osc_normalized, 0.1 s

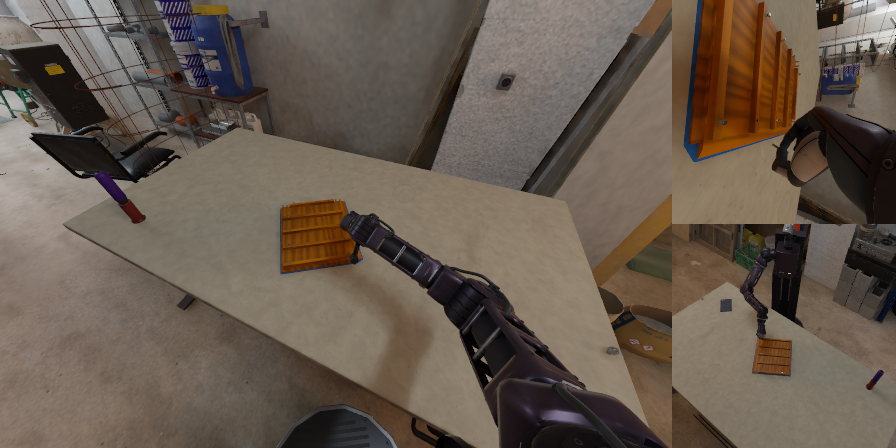R 628 -123 84, 40 -47 -78, 73 68 -3, 0, tips 16 34 90, 16 45 91, 6 37 56, -8 35 49, -18 34 45. Base. Head -5 45. Camera 132 -9 631, 70 -6 -71, -9 -100 0

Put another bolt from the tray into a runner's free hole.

[0.023, 0.024, -0.006, -0.078, -0.081, 0.001, 0.99, 0.000, 0.000, 0.000, 0.000, 0.000, 0.000, 0.000, 0.000, 0.000, 0.000, 0.000, 0.000, 0.000, 0.000, 0.000, 0.000, 0.000, 0.000, 0.000, 0.000]
